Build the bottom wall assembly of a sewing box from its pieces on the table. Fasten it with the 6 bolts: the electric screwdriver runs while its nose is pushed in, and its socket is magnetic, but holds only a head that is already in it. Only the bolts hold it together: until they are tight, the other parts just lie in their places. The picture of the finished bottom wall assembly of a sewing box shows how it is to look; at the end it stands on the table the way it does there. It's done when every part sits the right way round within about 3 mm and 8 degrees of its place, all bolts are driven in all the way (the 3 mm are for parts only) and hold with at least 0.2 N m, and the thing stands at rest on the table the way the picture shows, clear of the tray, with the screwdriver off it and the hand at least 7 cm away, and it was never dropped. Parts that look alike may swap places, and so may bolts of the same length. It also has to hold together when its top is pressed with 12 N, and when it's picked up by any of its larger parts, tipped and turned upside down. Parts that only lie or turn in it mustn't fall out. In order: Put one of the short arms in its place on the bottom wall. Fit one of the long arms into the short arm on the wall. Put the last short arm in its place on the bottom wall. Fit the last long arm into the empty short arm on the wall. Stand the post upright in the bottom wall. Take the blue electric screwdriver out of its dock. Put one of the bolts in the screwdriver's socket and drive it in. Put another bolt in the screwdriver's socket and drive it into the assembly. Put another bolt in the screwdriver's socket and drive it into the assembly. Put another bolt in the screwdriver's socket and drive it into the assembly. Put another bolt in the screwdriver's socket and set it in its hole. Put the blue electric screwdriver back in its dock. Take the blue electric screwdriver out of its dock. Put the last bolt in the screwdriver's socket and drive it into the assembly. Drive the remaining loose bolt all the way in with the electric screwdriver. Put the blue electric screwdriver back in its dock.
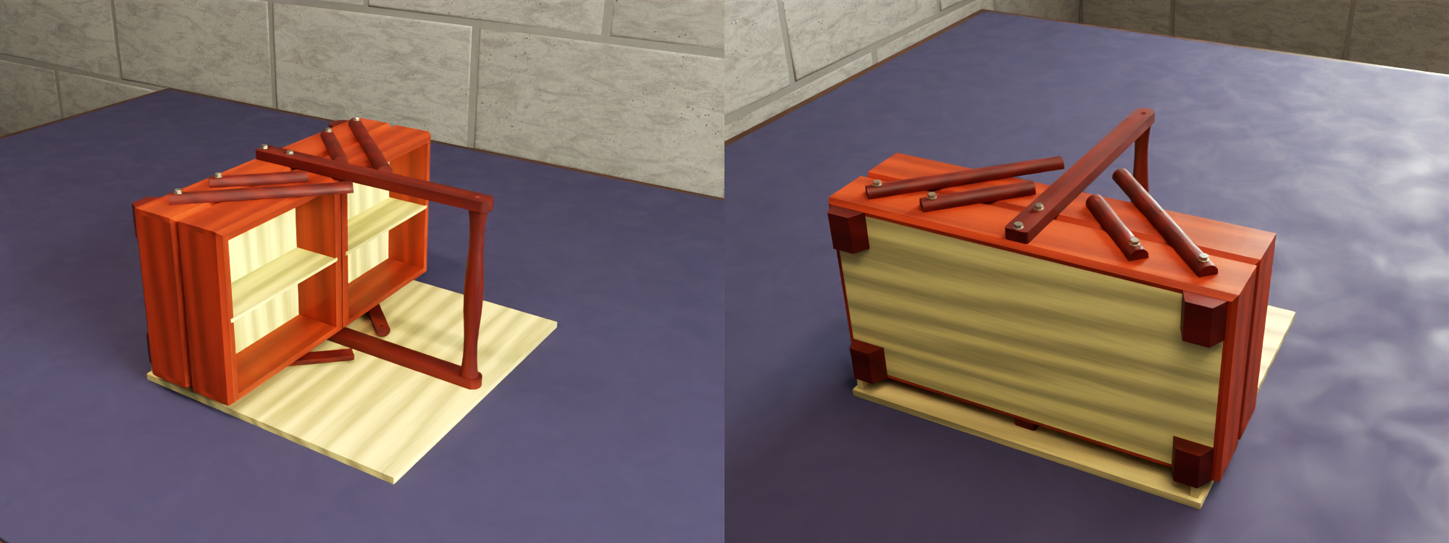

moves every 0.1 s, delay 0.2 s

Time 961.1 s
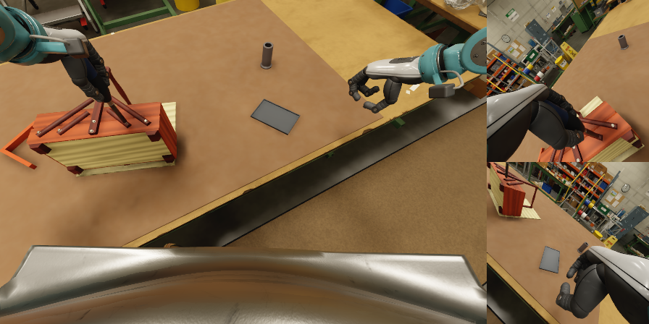C562 R568597342489599492443500582005t518533606i518562608m506543574e622564266 L426577335498600501518501402024t517481624i525441625m506441625e379563273

L499509500
L499510500
L499512500
Lt501471492i496512495m500512494
L500513499
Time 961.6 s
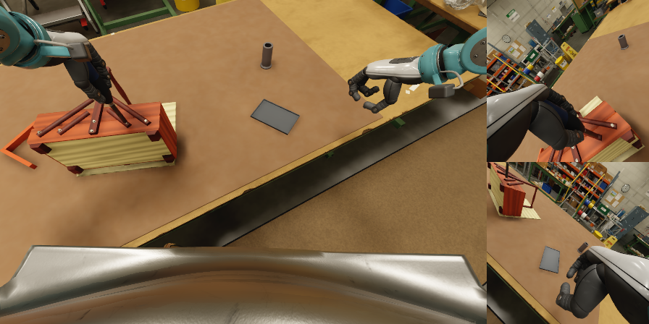C562 R568597342489599492443500582005t518533606i518562608m506543574e622564266 L426578336498600501518502402024t517481624i525442625m506442625e378564273

Li497512495
hold
L499513500499501500500
hold
L500514500
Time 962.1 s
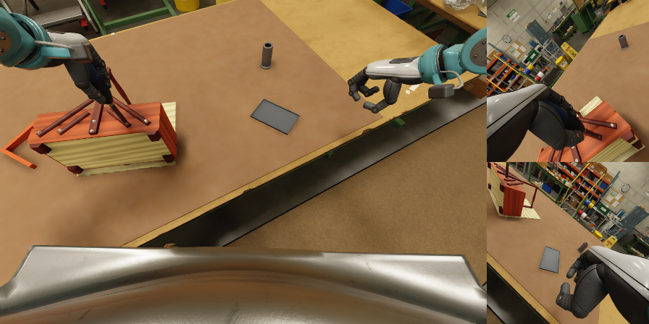C562 R568597342489599492443500582005t518533606i518562608m506543574e622564266 L426578336498600501518502402024t517481624i524442625m507442625e378564273

hold
L500513499
hold
hold
L500513500
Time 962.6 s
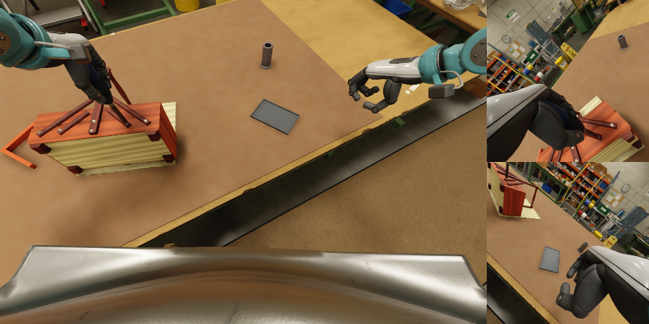C562 R568597342489599492443500582005t518533606i518562608m506543574e622564266 L426578336498600501518502402024t517481624i524442625m507442625e378564273

hold
L500513500
L500513500499501501500
L500514499
hold
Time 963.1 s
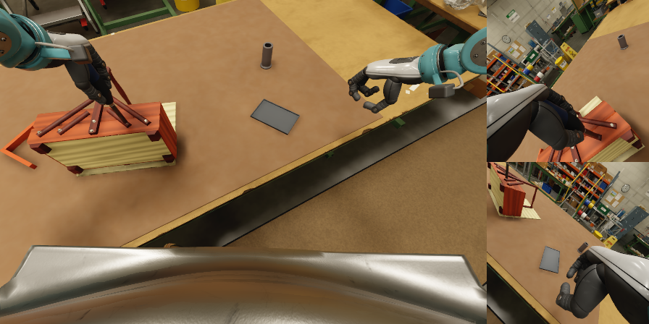C562 R568597342489599492443500582005t518533606i518562608m506543574e622564266 L426579336498600501518502402024t517481624i524442625m507442625e378564272

hold
L499513500
hold
hold
L500514500499501500500
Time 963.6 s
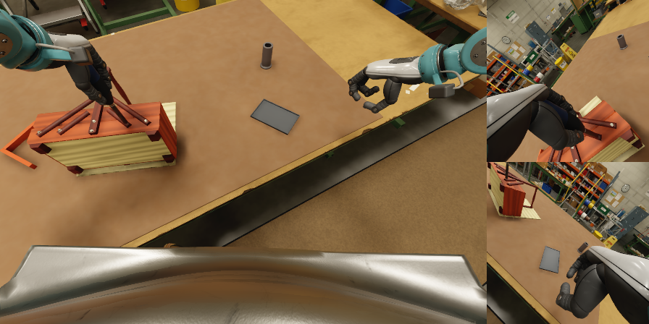C562 R568597342489599492443500582005t518533606i518562608m506543574e622564266 L426579336498600501517502402024t517481624i524442625m507442625e378564272

hold
hold
hold
hold
hold
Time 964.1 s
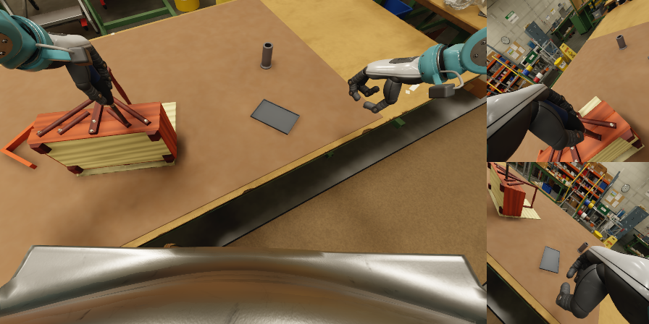C562 R568597342489599492443500582005t518533606i518562608m506543574e622564266 L426579336498600501517502401024t517481624i524442625m507442625e378564272

hold
L499514499
hold
hold
hold
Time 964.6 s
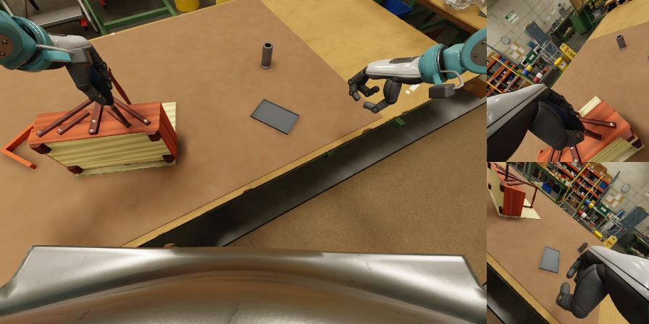C562 R568597342489599492443500582005t518533606i518562608m506543574e622564266 L426579336498600502517502401024t517481624i524442625m507442625e378564272

hold
L500514500
hold
hold
L500514500499502500500
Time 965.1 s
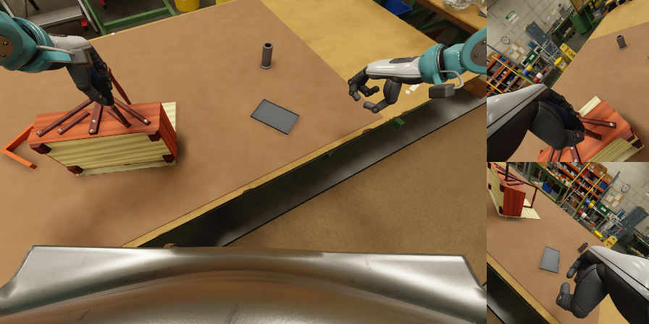C562 R568597342489599492443500582005t518533606i518562608m506543574e622564266 L426579336498600501517502402024t519481624i524442625m507442625e378564272

hold
hold
hold
hold
hold
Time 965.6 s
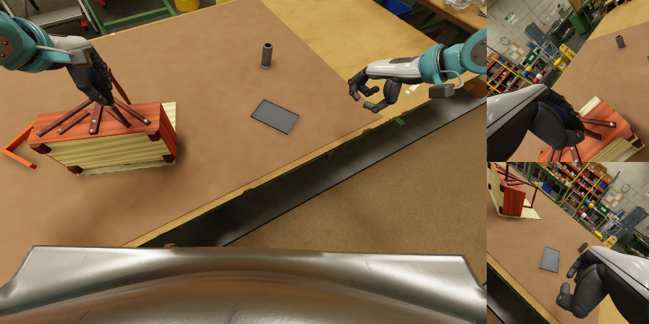C562 R568597342489599492443500582005t518533606i518562608m506543574e622564266 L426579336498600502516502401024t518481624i524442625m507442625e377564272

hold
hold
hold
hold
hold
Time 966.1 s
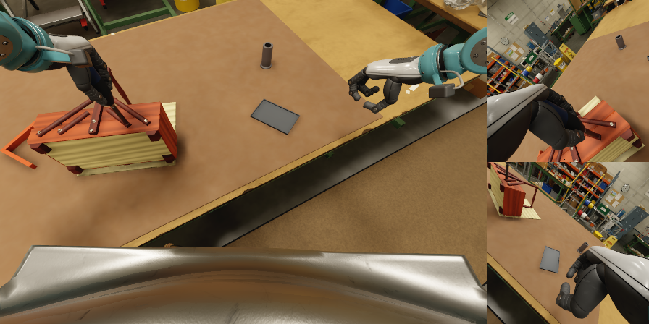C562 R568597342489599492443500582005t518533606i518562608m506543574e622564266 L426579336498600502516502401024t518481624i524442625m507442625e377564272

hold
hold
L500514499499501500500
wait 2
L500514500
Le521538499
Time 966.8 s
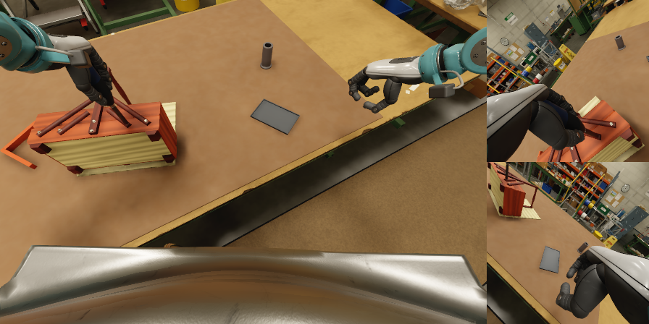C562 R568597342489599492443500582005t518533606i518562608m506543574e622564266 L426579336498600502515502401024t518481624i524442625m507442625e377564271

hold
hold
hold
hold
hold
hold
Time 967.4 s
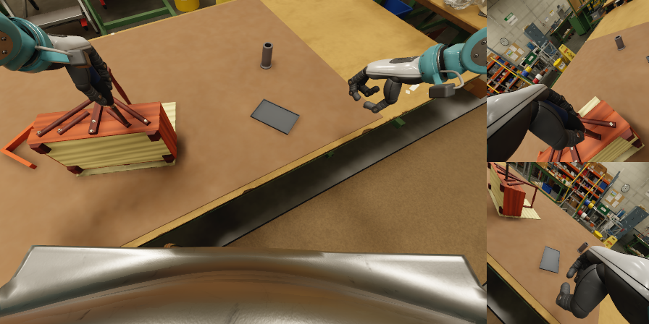C562 R568597342489599492443500582005t518533606i518562608m506543574e622564266 L426579336498600502515502401024t517481624i524442625m507442625e383572273

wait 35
Lt500472493i498511496
L500509500t500475493i498510496m498510495e496498496
L500503500t500477495i498509497m499509496e493490498
L500498500t499478495i498508497e492488500
L499494499t499480495m500509496
L500495499t499480496i498508497m499508496e495490501
L500494500t499481496
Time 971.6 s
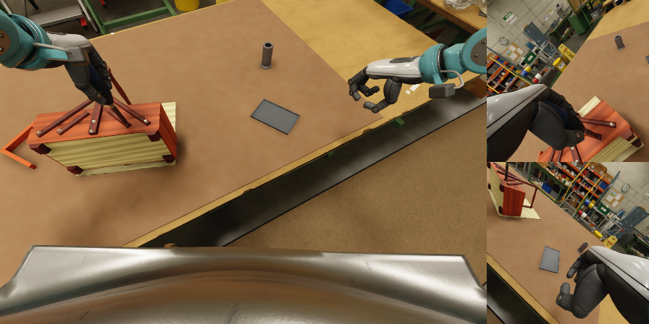C562 R568597342489599492443500582005t518533606i518562608m506543574e622564265 L426578335498600501515501401025t517481624i524442625m507441625e381569273

L500491500e496488501
L500492500t499482496
L500491500e496489503
L500489500i499508497
L500487500e497488505
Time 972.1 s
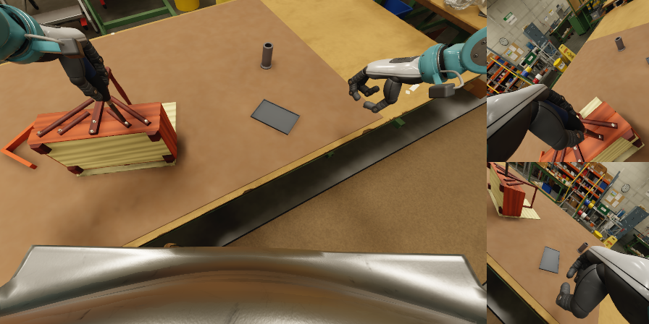C562 R568597342489599492443500582005t518533606i518562608m506543574e622564266 L426575335498600501515501401025t517481624i524441625m506441625e379563274

L501487500
L500490500e498489503
L500493500
L500496500e497493500
hold
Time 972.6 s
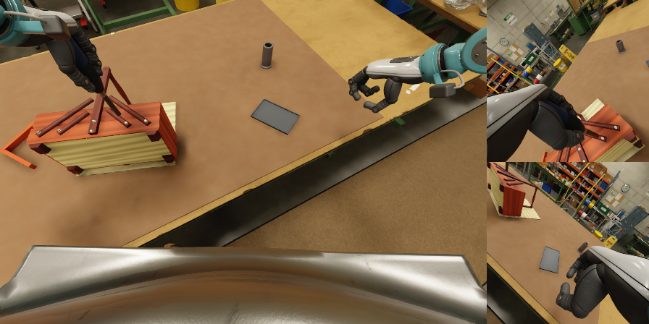C562 R568597342489599492443500582005t518533606i518562608m506543574e622564265 L426570335498600501515501401025t517481624i524441625m506441625e378559275

L500499500
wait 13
Li498508497
hold
hold
hold
hold
hold
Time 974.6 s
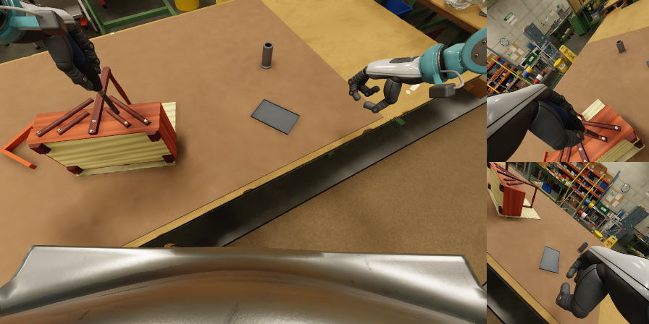C562 R568597342489599492443500582005t518533606i518562608m506543574e622564265 L426569335498600501515501401025t517481624i524441625m506441625e377557275

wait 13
Lt498483497
hold
hold
hold
hold
Lt499482497
hold
hold
hold
hold
hold
hold
hold
hold
hold
hold
hold
Li498508497
Lt500482496
hold
hold
hold
hold
hold
Lm500509496
hold
hold
hold
hold
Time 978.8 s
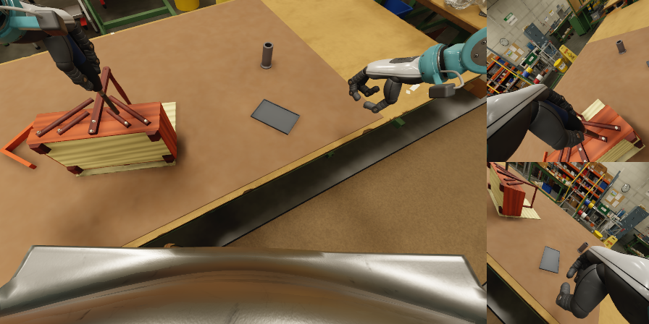C562 R568597342489599492443500582005t518533606i518562608m506543574e622564265 L426569335498600501515501401025t517481624i524441625m506441625e377557275

hold
hold
hold
hold
hold
hold
hold
hold
hold
hold
hold
hold
hold
hold
hold
hold
hold
hold
hold
hold
hold
hold
hold
hold
hold
hold
hold
hold
Lm499509495
hold
hold
hold
hold
hold
hold
hold
hold
hold
hold
hold
Lt499482496
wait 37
Lt498483496
hold
hold
Lt499482497
hold
hold
hold
hold
hold
hold
hold
hold
hold
hold
hold
hold
hold
hold
hold
hold
hold
hold
hold
hold
hold
hold
Li498508497
hold
hold
hold
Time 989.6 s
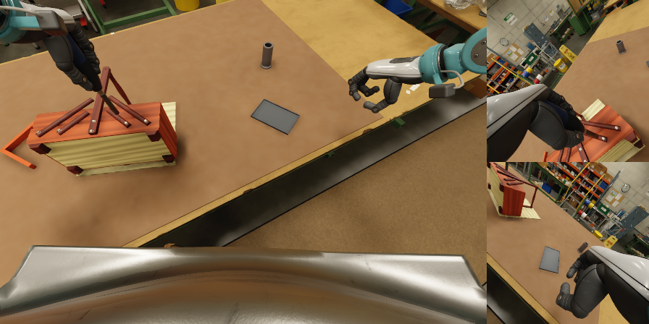C562 R568597342489599492443500582005t518533606i518562608m506543574e622564265 L426569335498600501515501401025t516481624i523441625m506441625e377557275

Lt500482496
hold
Lt500482497
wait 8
L500497500
L501492500e500494503
L501489500
L501489500e499489503
L501493500
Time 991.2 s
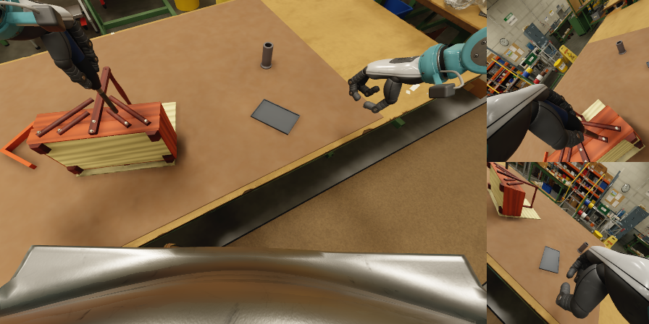C562 R568597342489599492443500582005t518533606i518562608m506543574e622564265 L426567335498600501515501401025t516481624i523441625m506441625e377555276

L500496500
hold
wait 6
Lt499482496 B501498501
B503494502
B507487504
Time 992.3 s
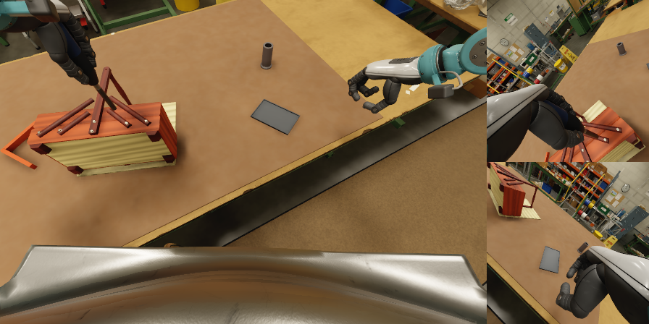C562 R568597342489599492443500582005t518533606i518562608m506543574e622564265 L426565335498600501515501401025t516481624i523441625m506441625e377554277

B511480506
B514474508
B517468510
B520463512
B523458514
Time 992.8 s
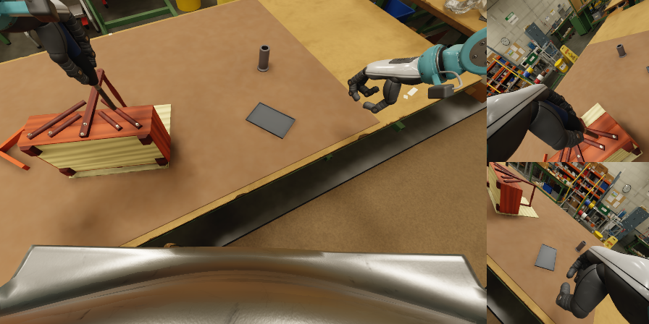C562 R568597342489599492443500582005t518533606i518562608m506543574e622564265 L426565335498600501515501401025t516481624i523441625m506441625e377554277

B526454516
B528449517
B529446517
B531443518
B532441519
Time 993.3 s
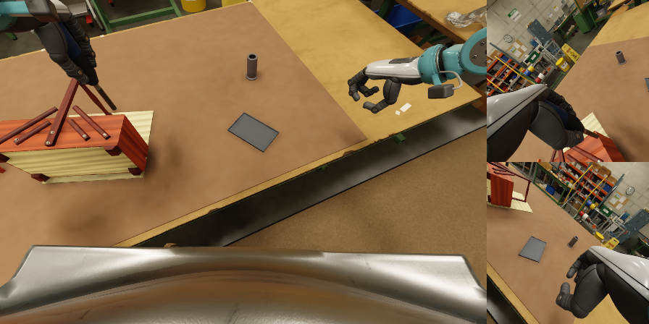C562 R568597342489599492443500582005t518533606i518562608m506543574e625564268 L427565335498600501515501401025t516481624i523441625m506441625e380554277

L500499501 B533440520
B534439520
B535438520
B534439520
B533440520
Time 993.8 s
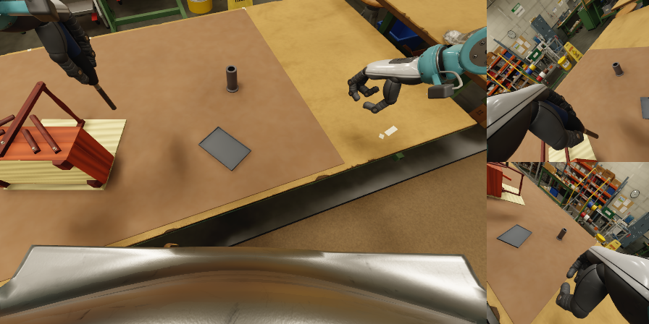C562 R568597342489599492443500582005t518533606i518562608m506543574e622564266 L426565335498600501515501401025t516481624i523441625m506441625e377554277

B532442519
B531444518
B529448517
B527451517
B524455515
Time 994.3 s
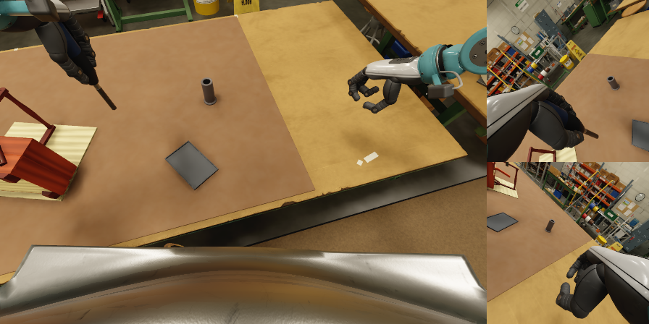C562 R568597342489599492443500582005t518533606i518562608m506543574e622564265 L426565335498600501515501401025t516481624i523441625m506441625e377554277

B521460513
B519465511
B516471510
B513477508
B509483506
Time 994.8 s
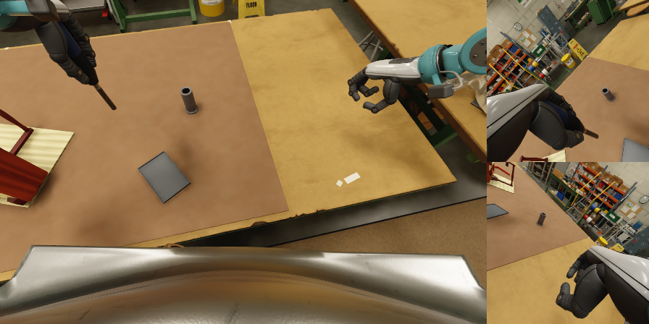C562 R568597342489599492443500582005t518533606i518562608m506543574e622564265 L426565335498600501515501401025t516481624i523441625m506441625e377554277

B506489503
hold
hold
hold
hold
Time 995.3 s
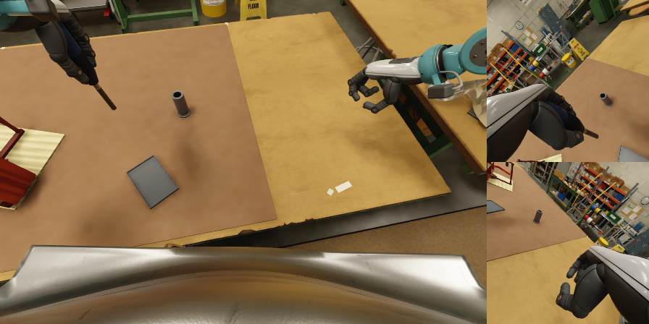C562 R568597342489599492443500582005t518533606i518562608m506543574e622564265 L426565335498600501515501401025t516481624i523441625m506441625e377554277

hold
hold
hold
hold
hold
hold
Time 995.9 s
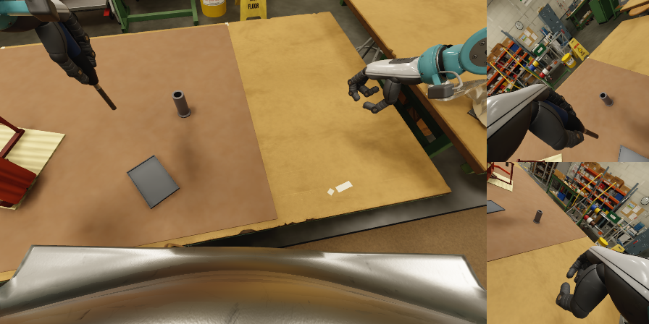C562 R568597342489599492443500582005t518533606i518562608m506543574e622564265 L426565335498600501515501401025t516481624i523441625m506441625e377554277

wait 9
L502499503500503500500
L503499507500507500500
L506499514499511501500
L509499520499515501500
L513499528500518500500
L515498534500519500500
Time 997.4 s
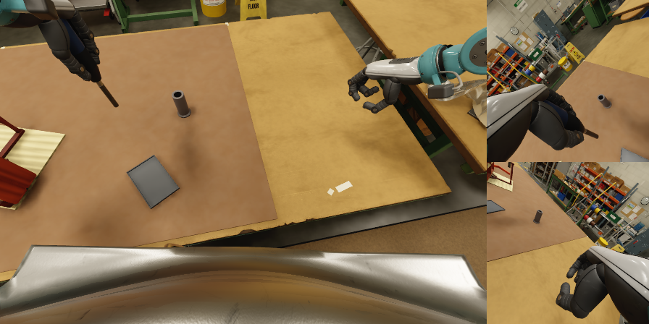C562 R568597342489599492443500582005t518533606i518562608m506543574e622564266 L428565339497600500506501400025t516481624i523441625m506441625e378554278

L517498539500519500500
L518499543500519500500
L518500543501518500500
L518502542501518500500
L517509537501517500500
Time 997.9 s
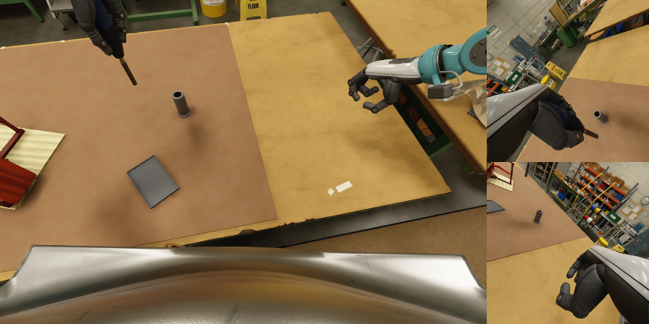C562 R568597342489599492443500582005t518533606i518562608m506543574e622564265 L436565359497600500469499405025t516481624i523441625m506441625e390555291

L514518533501515500500
L511531525501513500500
L508540519501511500500
L506546514501509500500
L505547512501508500500
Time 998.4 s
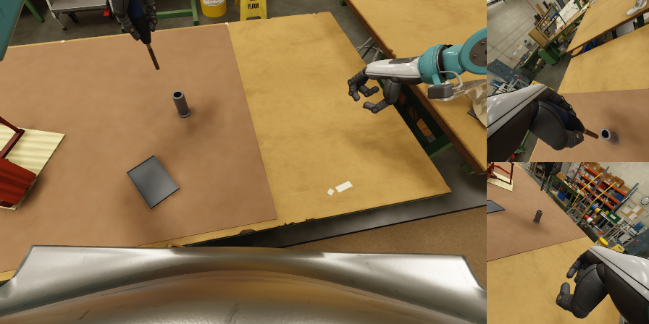C562 R568597342489599492443500582005t518533606i518562608m506543574e622564265 L443573375498600501446500416025t516481624i523441625m506441625e399555298

L504538508500506500500
L503526505500504500500
L502513502
L501504501501501500500
L500500500
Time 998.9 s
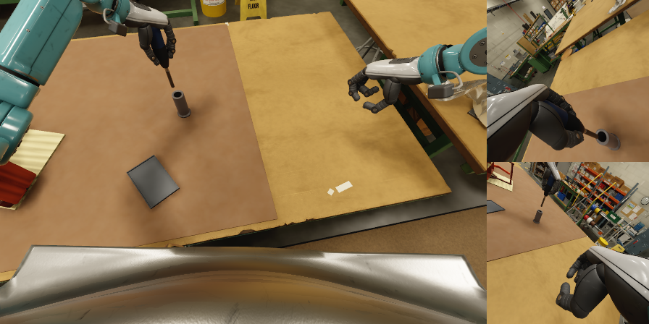C562 R568597342489599492443500582005t518533606i518562608m506543574e622564265 L446594381499600502436500424025t516481624i523441625m506441625e404563298

hold
hold
hold
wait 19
L500501500
L500506501499500499500
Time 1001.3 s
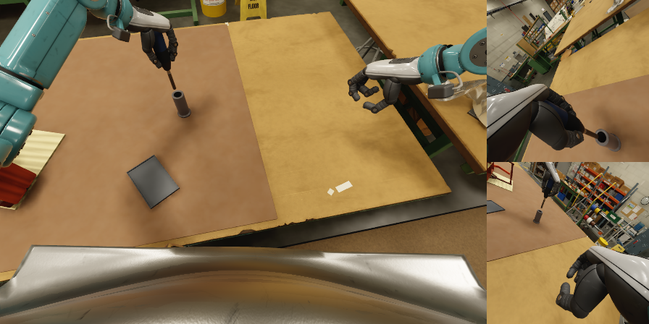C562 R568597342489599492443500582005t518533606i518562608m506543574e622564265 L446595382499600503435501424025t516481624i523441625m506441625e405564298

L501513501
L501518501499500499500
L501522501
L500523500
L499524500
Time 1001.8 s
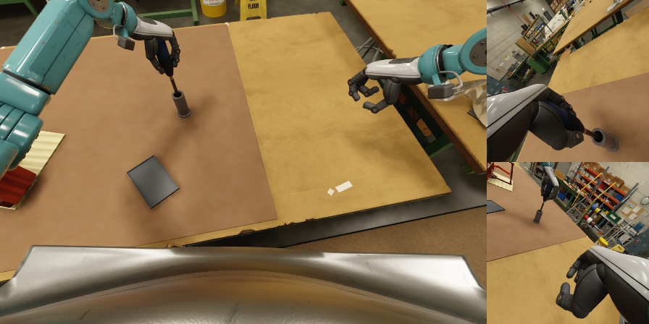C562 R568597342489599492443500582005t518533606i518562608m506543574e622564265 L446603382500600501435501424025t516481624i523441625m506441625e406566298

L499523500
L500523500m500510495
L501519500
L501515499
L500507499
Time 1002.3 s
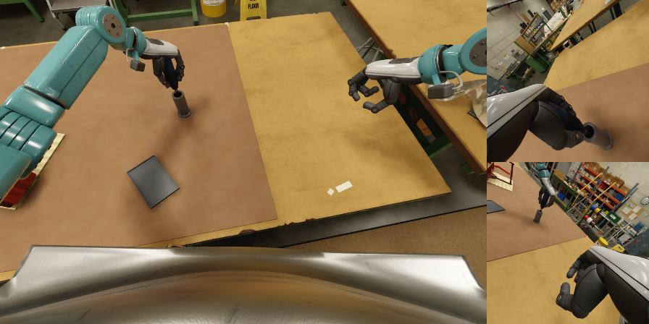C562 R568597342489599492443500582005t518533606i518562608m506543574e622564265 L446615382500600501435501424025t516481624i523441625m506441625e408571296

hold
Lt500482496
hold
L500499500
Lt500482497
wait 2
L500499500
L500501500
L500503500
L500505500
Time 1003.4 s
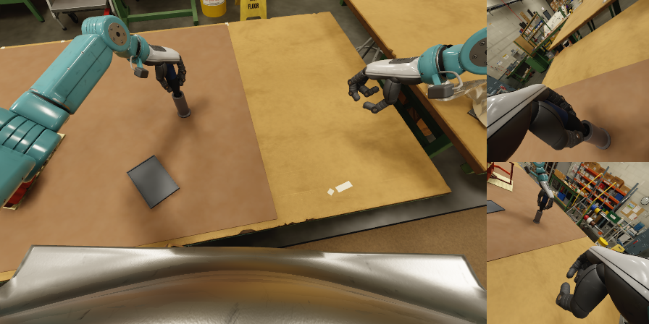C562 R568597342489599492443500582005t518533606i518562608m506543574e622564265 L446617382500600501435501424025t516481624i523441625m506441625e409572296

L500505500
L500505499
L500499500
Lt501482496
L500499500
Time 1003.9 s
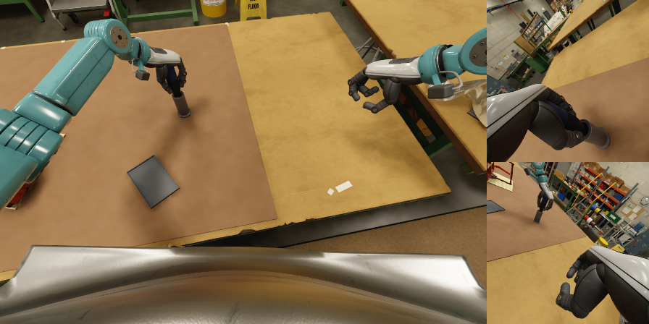C562 R568597342489599492443500582005t518533606i518562608m506543574e622564266 L446619382500600502435501424025t516481624i523441625m506441625e409572296

hold
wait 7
L500500501
hold
L499501499
L499501498
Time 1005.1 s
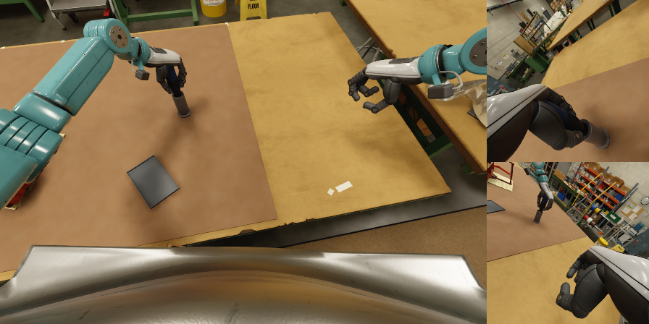C562 R568597342489599492443500582005t518533606i518562608m506543574e622564265 L446619382500600501435501424025t516481624i523441625m506441625e409572296

L501501498
L502501499
L502501501
L500501502
L498500501i499507498
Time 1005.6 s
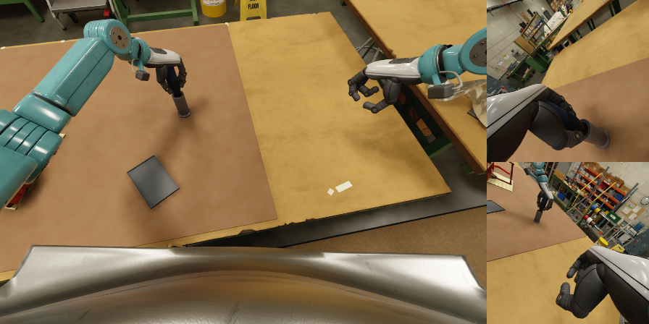C562 R568597342489599492443500582005t518533606i518562608m506543574e622564266 L446619382500600502435501424025t516481624i523441625m506441625e409572296

L498500499
L500500499t500482497
Li499508497
hold
hold
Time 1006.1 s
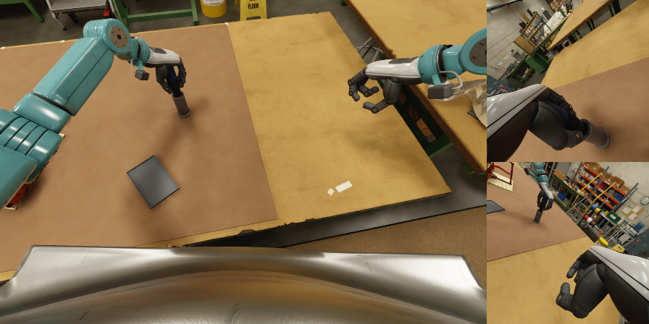C562 R568597342489599492443500582005t518533606i518562608m506543574e622564265 L446619382500600501435501424025t516481624i523441625m506441625e409572296

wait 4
Le508509498
hold
hold
Lt501483497m500509496
L501501500t500492499i499503499m500504498
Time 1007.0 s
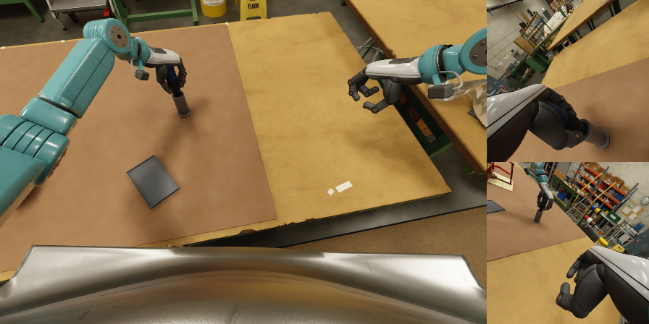C562 R568597342489599492443500582005t518533606i518562608m506543574e622564265 L446619382500600501435501424025t516481624i524441625m506441625e411575295

Lt500501500i500499500m499500500
Lm500499500
Lt500501500i500498500m500498500
Lt500501500i500498500m500498500
Lt500502500i500497500m500497500
Lt500507500i500486500m500486500
Lt499512499i500481500m500481500
Lt499514499i500481500m500482500
